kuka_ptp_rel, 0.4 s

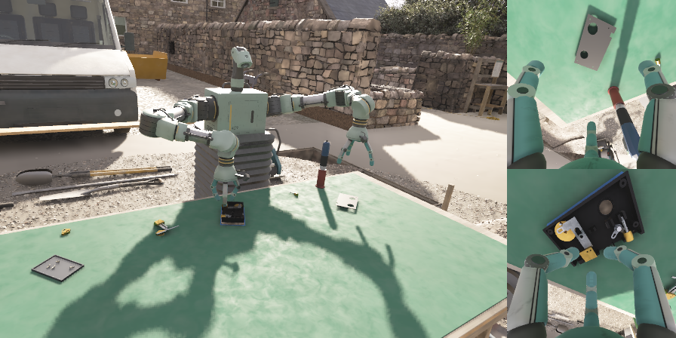R joints 93 51 -103 115 -122 95 -58, 443 -249 60, 0 1 -100, 6 -100 -1, 44, tips 0 -30 146, 26 15 147, -26 15 146. L joints 112 48 -108 85 -110 109 -89, 539 329 199, -1 0 -100, 0 -100 0, 142, tips 0 82 147, 71 -41 147, -71 -41 147. Torso joints 278. Base. Camera 1523 -789 650, -80 49 -35, 50 86 7

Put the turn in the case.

R: PTP_REL {A1 0.29, A2 0.02, A3 0.12, A4 0.01, A5 0.18, A6 0.31, A7 -0.19}
R: GRIP(43.5)
